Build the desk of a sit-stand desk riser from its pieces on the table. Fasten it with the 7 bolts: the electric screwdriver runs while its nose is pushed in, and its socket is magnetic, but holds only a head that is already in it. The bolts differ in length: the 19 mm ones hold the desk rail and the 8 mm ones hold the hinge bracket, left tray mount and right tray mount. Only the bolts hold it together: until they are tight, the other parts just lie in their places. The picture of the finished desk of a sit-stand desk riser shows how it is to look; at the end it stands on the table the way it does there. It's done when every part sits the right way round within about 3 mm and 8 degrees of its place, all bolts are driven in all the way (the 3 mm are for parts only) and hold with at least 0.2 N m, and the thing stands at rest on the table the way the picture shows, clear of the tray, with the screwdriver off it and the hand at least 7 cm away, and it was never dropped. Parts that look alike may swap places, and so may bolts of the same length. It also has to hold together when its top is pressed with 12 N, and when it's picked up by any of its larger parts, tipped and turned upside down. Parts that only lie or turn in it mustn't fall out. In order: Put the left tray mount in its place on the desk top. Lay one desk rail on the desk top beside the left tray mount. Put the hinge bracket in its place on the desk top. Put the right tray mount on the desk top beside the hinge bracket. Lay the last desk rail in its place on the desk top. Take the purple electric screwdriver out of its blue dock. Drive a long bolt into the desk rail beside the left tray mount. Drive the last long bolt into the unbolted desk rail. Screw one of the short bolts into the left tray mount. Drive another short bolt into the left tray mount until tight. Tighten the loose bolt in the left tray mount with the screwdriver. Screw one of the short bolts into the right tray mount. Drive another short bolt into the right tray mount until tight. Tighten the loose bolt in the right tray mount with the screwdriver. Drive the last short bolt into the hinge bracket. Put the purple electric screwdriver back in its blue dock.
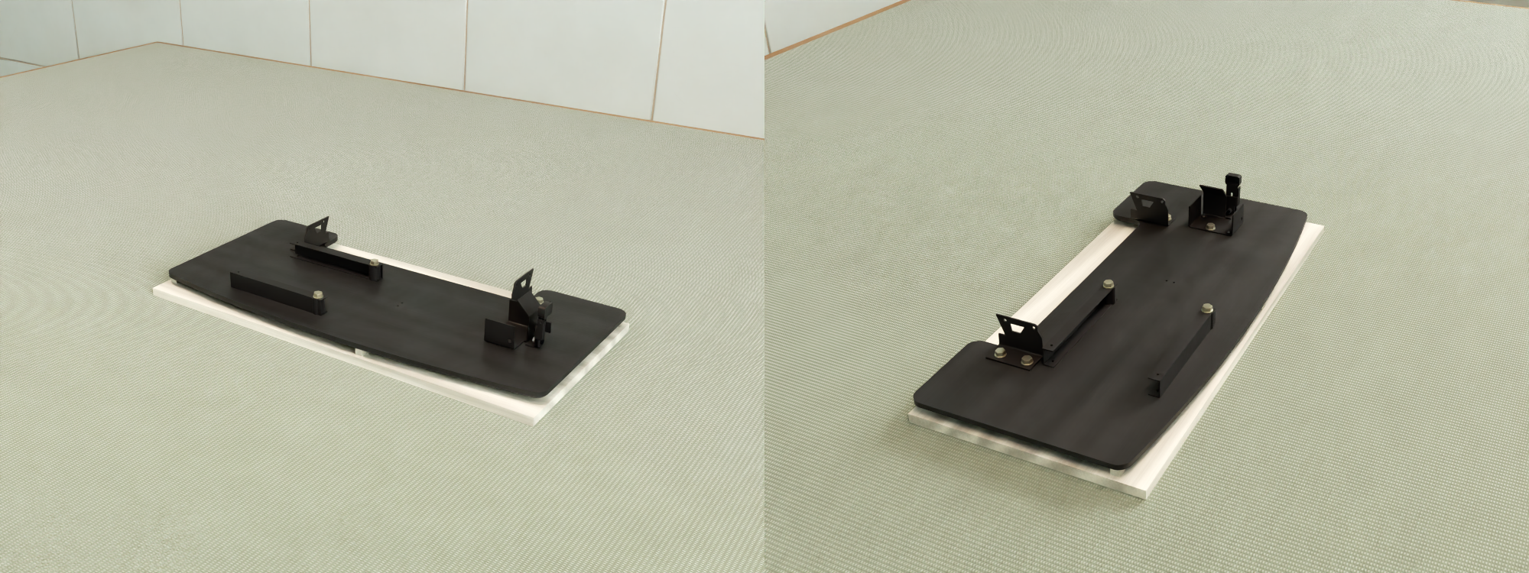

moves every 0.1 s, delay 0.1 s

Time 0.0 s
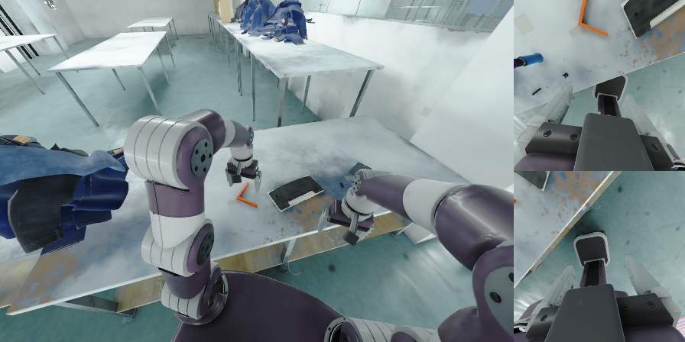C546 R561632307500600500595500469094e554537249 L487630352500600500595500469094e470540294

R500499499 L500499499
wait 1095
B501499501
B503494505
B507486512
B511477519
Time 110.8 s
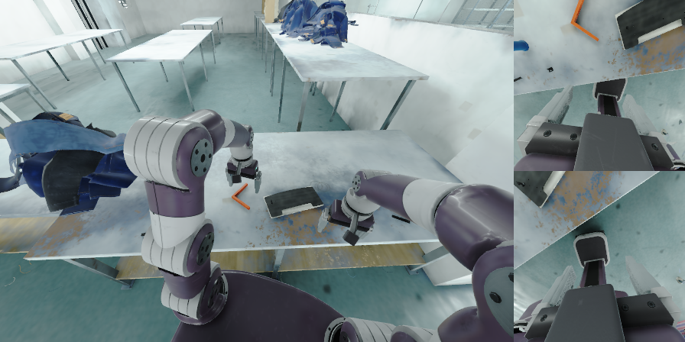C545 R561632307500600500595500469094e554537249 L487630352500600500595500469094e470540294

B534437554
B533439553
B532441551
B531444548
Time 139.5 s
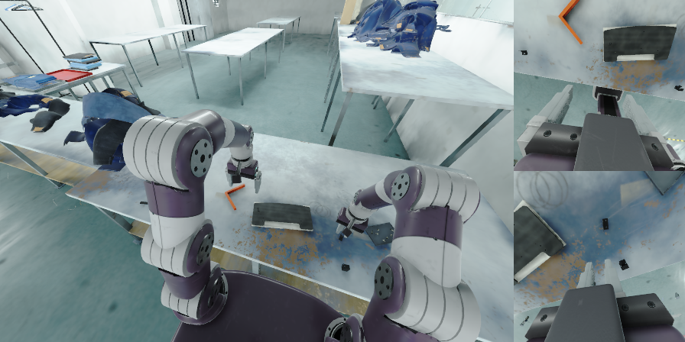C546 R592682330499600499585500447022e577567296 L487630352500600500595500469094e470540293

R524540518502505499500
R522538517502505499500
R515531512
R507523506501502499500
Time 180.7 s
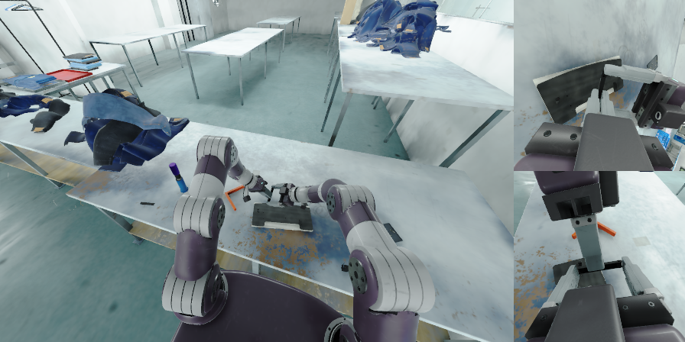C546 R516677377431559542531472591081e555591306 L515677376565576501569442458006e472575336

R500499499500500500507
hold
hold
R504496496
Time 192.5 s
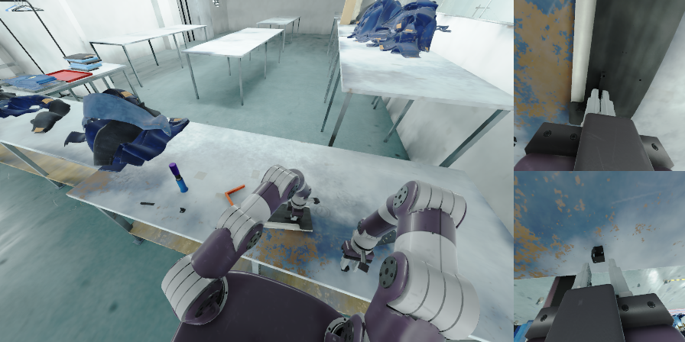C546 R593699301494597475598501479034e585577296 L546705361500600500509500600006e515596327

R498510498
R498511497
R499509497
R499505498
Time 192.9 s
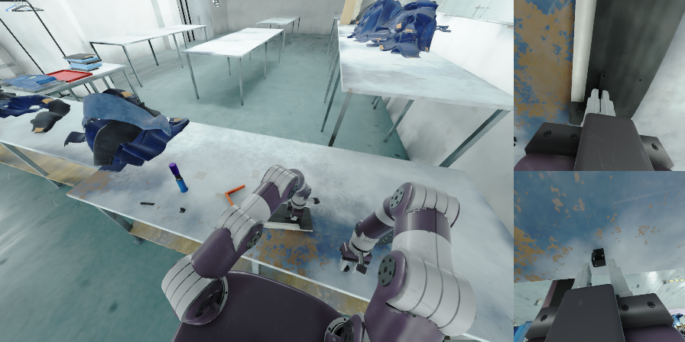C546 R593704300495597475598500480034e586581298 L546705361500600500509500600006e515596327

hold
hold
R499499499500500500466
hold
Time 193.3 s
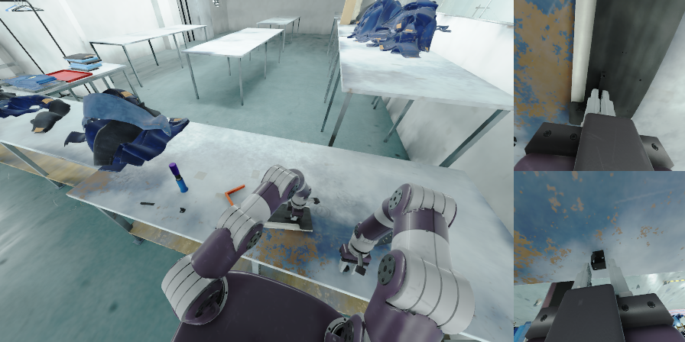C546 R593705300495597475598500480034e586582298 L546705361500600500509500600006e515596327

hold
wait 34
L499500499500500499514
L499500499500500499507
hold
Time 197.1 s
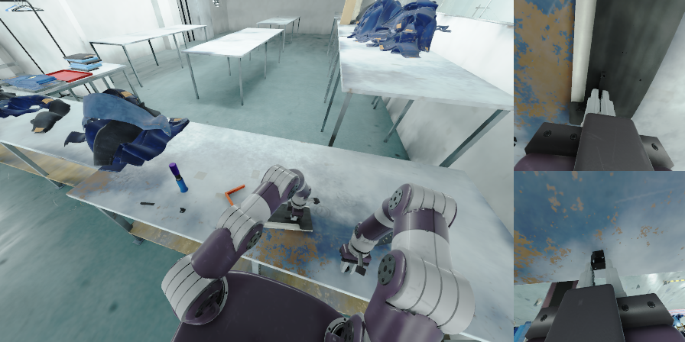C546 R593705300495597475598500480023e586582298 L546705361500600500509500600020e515595327

R499494500 L499493500500499500500
R498486501 L499485500500497499500
R494482507502496503500 L498478503498489495500
R488482515505491507500 L495475506495478489500
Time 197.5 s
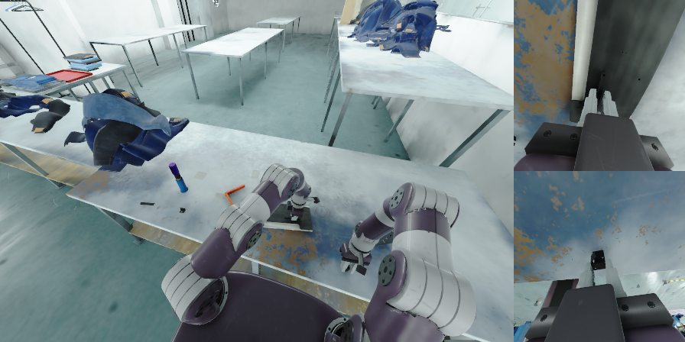C546 R592701300495597476598500481023e584578297 L546702361502600500506500600013e513591327

R481484527509485510500 L493474509492470485500
R475487536513479513500 L493474510490467484500
R472489542516476514500 L494473510487466484500
R471489545518475515500 L494472510484466485503
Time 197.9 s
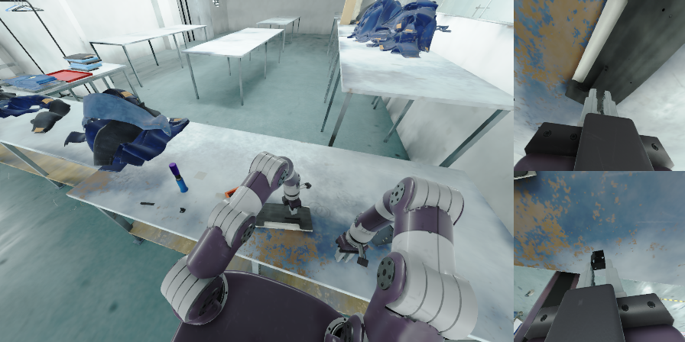C546 R584695312485598487598516507023e580574297 L544691365524597494464515592013e503583331

R470489545520474514500 L493472510482468486500
R470488544521474512500 L493472510481469486495
R469487544522475510500 L495477508482473488500
R469487545524476510500 L498484506484479490500
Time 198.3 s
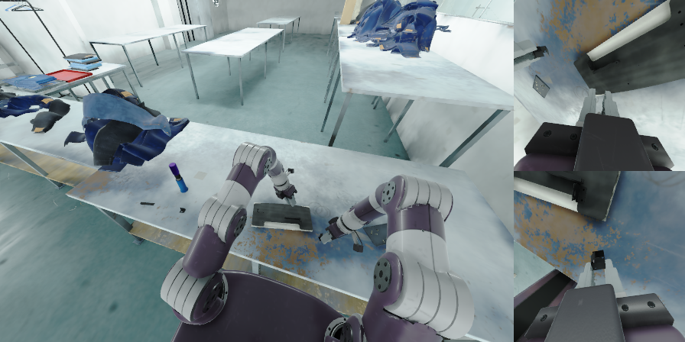C546 R572691331469595504584525548023e576575298 L542680369548587487433546559011e492579334

R470487545525476509500 L502495503489487494500
R471487545526477507500 L506505500494493497500
R472487542526478505500 L506507498
R474488539525481503500
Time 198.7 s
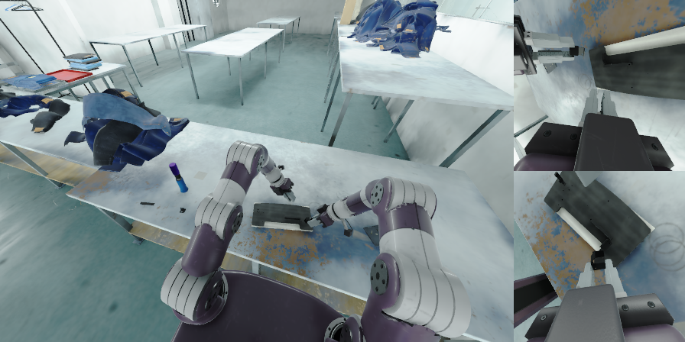C546 R559686350455586522560511580023e573579300 L544679370557581484429558540011e492582336

R479490531520485502500
R485492522515490502500
R492495512509494501500
R497498505 L500500499
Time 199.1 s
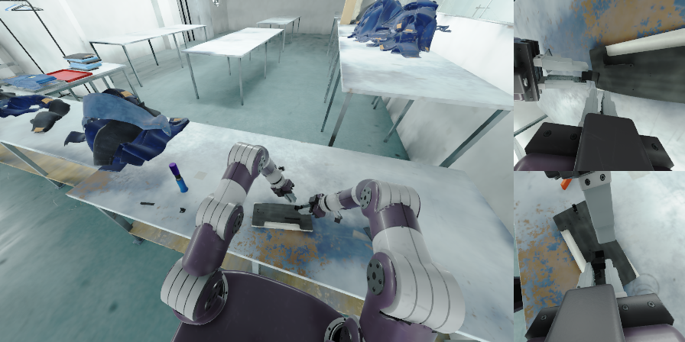C546 R552683361447578533543492590023e571582301 L544679370557581484429558540011e492582336

R499499500
hold
hold
hold
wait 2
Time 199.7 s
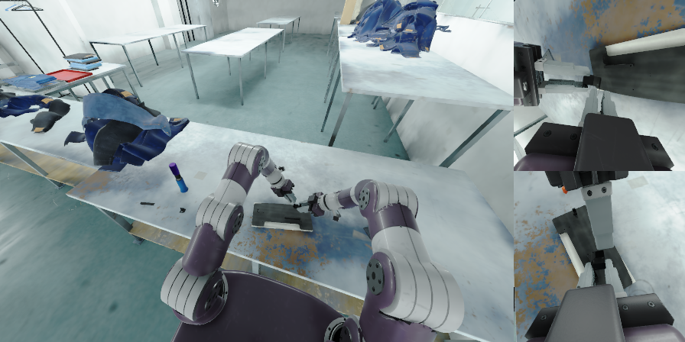C546 R551682363446577534541489590023e570583301 L544679370557581484429558540011e492582336

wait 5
L501501499
L503504498500500499500
L505506497
L506507498
L505506498
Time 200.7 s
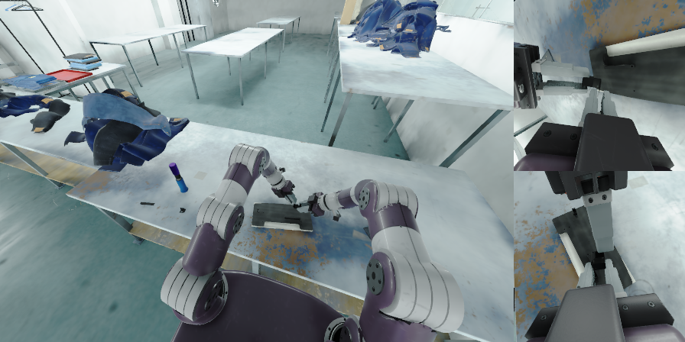C546 R551682363446577534541489590023e570583301 L546682369557580484429558540011e493584336

L505506498
L503504498
hold
L500499499500500500500
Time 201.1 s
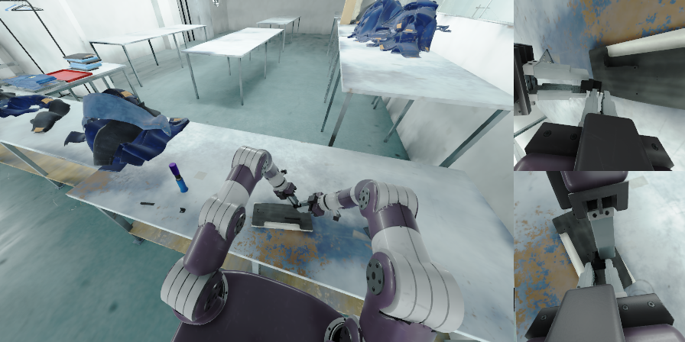C546 R551682363446577534541489590023e570583301 L547684369557580484429558540011e494586337

L499499499500500500489
hold
hold
hold
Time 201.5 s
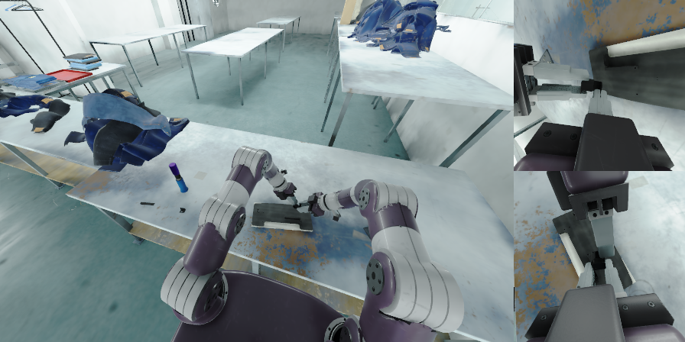C546 R551682363446577534541489590023e570583301 L547684369557580484429559540000e494586337

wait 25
R500499499500500500515
R500499499500500500507
L500499499
R503494497
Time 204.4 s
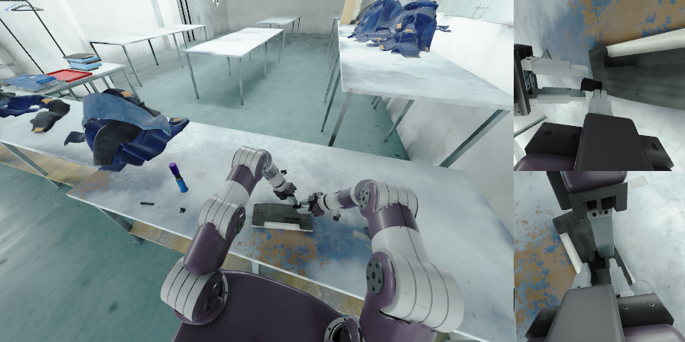C546 R551682363446577534541489590030e571583301 L547684369557580484429558540000e494586337

R507488493
R513487488498500496500
R519490482495500491500
R520496480492500488500 L495500500502503501500
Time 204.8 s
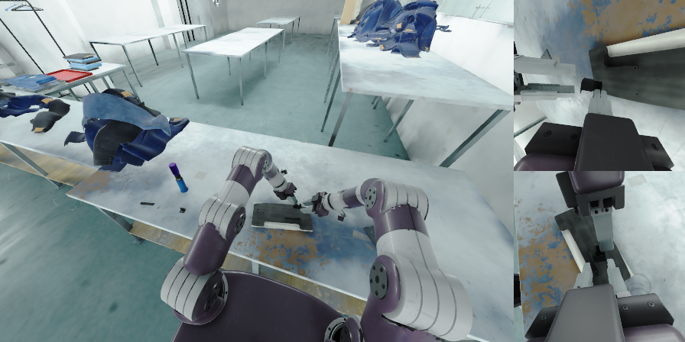C546 R556678358451581532541489591030e571577298 L547684369557580484429558540000e494586337

R519503480490500485500 L490503501506507503500
R518507480489500484500 L482506502511514506500
R517507480490500483500 L475509502515520509500
R517507480490500483500 L470510502517525511500
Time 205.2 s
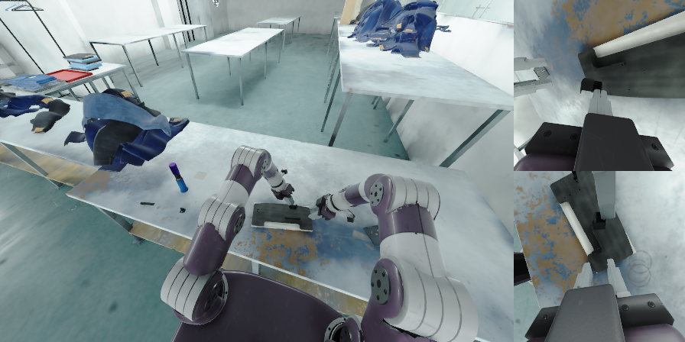C546 R565680350470593519539494592030e570572297 L540687370548587486435546560000e493585336

R518507479489500483500 L466511503518529513500
R517507480489500484500 L465512503517531514500
R516506482491500485500 L465512503515532515500
R513504486493500488500 L465511503513532515500
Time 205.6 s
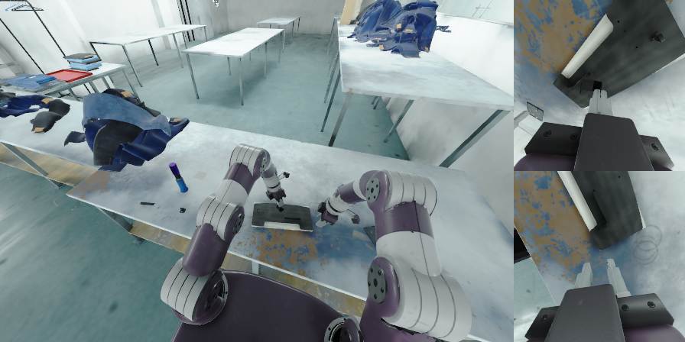C546 R572683342491599506538498592030e567570298 L526692372525596492463517591000e493583336

R509502490494500491500 L466511503511532516500
R505501494 L469514503508529515500
R502500497499500497500 L474518502506525513500
L483519501504517509500
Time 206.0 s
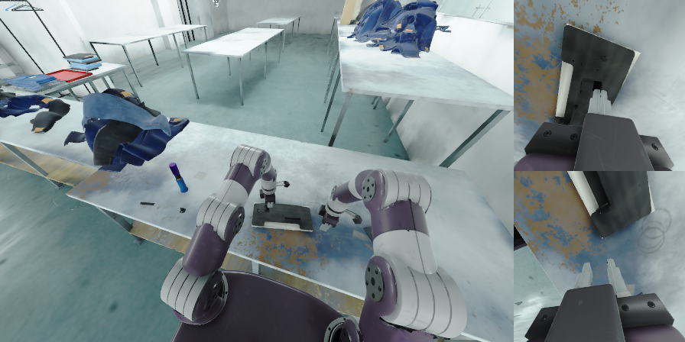C546 R575684339500600500538500592030e566570299 L513698374504600498503502600000e494585336

L492518499
L497512499
hold
hold
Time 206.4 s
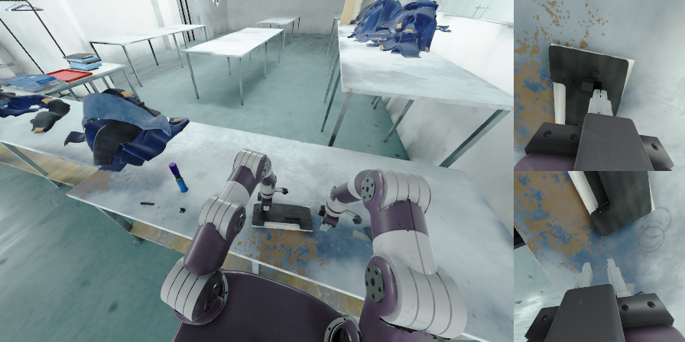C546 R575684339500600500538500592030e565570299 L511704374500600500509500600000e494589338

hold
L500499499
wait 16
L499500499
L497502500
L496503500
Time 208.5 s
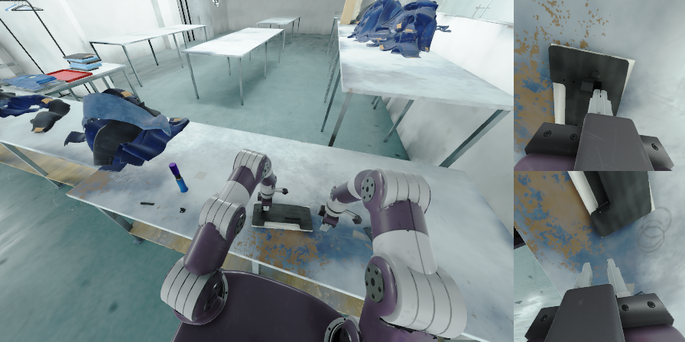C546 R575684339500600500538500592030e565570299 L511704374500600500509500600000e495589338

L498502500
L499502499
L500502499
hold
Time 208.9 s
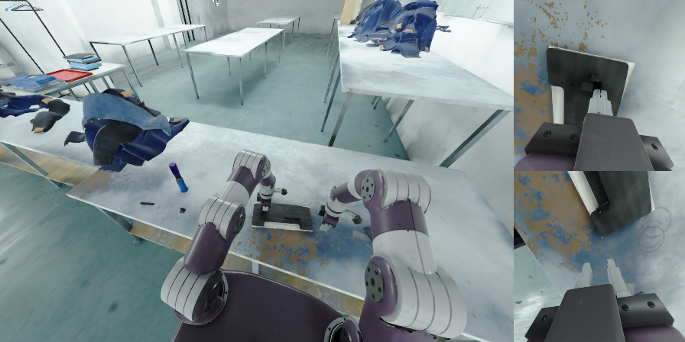C546 R575684339500600500538500592030e565570299 L510706374500600500509500600000e494591338

L500500499
hold
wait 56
L499500499500500500514
L499500499500500500508
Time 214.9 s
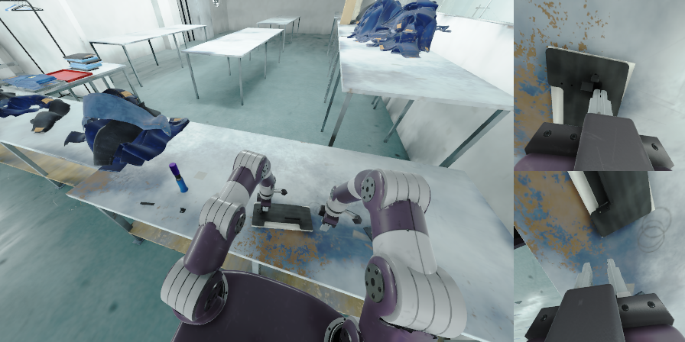C546 R575684339500600500538500592030e565570299 L510706374500600500509500600005e494591338

L500497499
L500489499
L500480499
R499499499 L499468499
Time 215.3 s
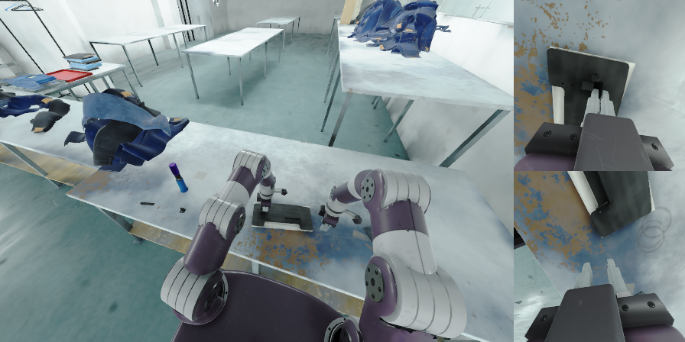C546 R575684339500600500538500592030e565570299 L510703374500600500509500600006e494587337

L499462499
L499467499
L500477499
L500488500
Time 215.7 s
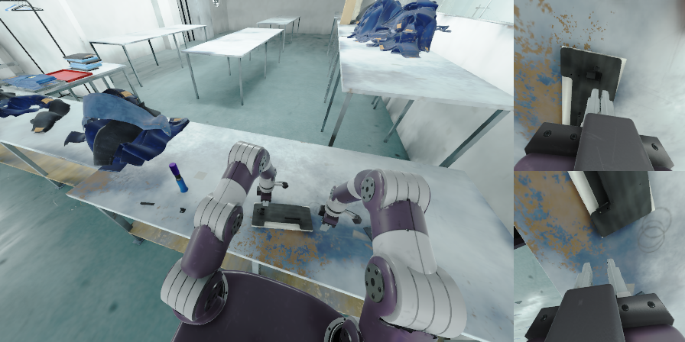C546 R574684339500600500538500592030e565570299 L510690374500600500509500600006e492578333

hold
hold
hold
hold
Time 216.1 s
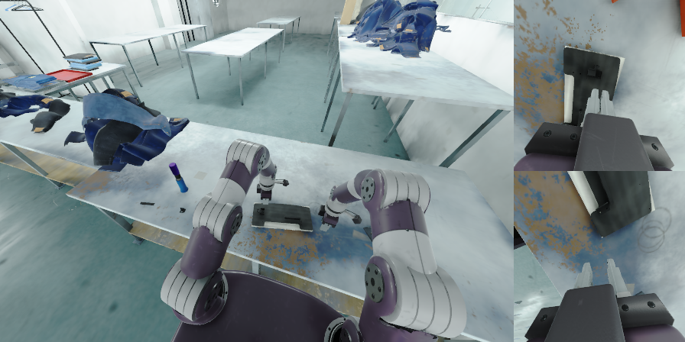C546 R574684339500600500538500592030e565570299 L510688374500600500509500600006e492577333

B500501500
B500508500
B500519500
B500531500
B500542500
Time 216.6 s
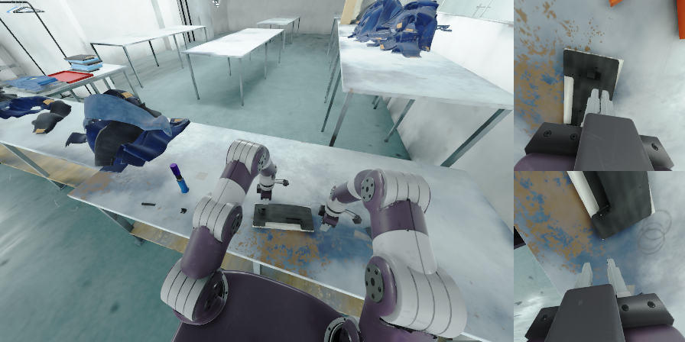C546 R573684340500600501538500592030e561570300 L509688374499600500509500600006e488577334

B500551499
B499559499
B499564500
B500566500
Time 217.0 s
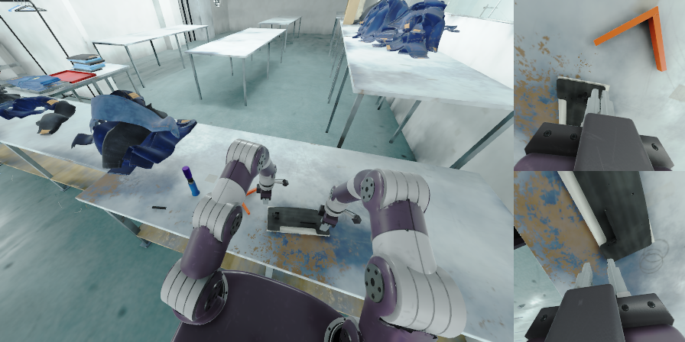C546 R574684339500600500538500592030e561570300 L510688374500600500509500600006e488577334

B500566500
B499564500
B499560500
B500554499
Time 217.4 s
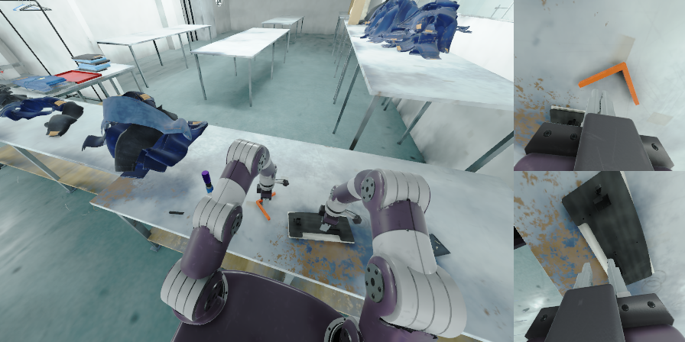C546 R575684339500600500538500592030e563570299 L510688374500600500509501600006e489577334

B500545499
B500535500
B500523500
R503500498500500501500 B500511500
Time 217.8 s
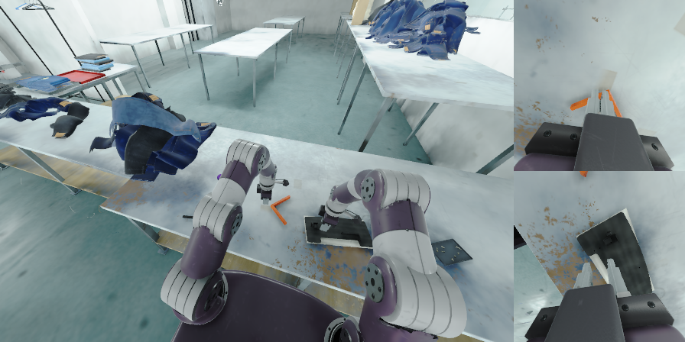C546 R575684339501600500538500592030e566570298 L511688374500600499509501600006e493577333

hold
hold
R500499499
hold
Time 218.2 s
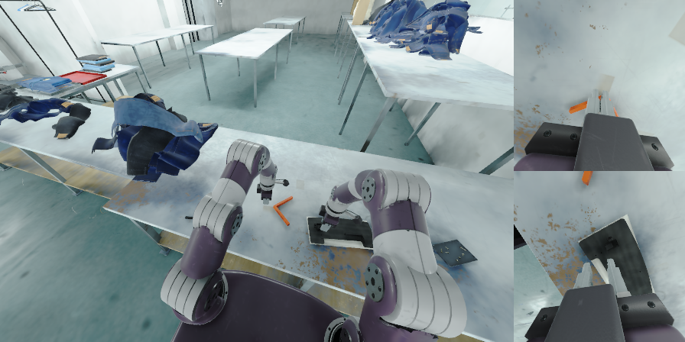C546 R574684339500600500538500592030e565570299 L510688374500600500509500600006e491577333

hold
hold
hold
hold
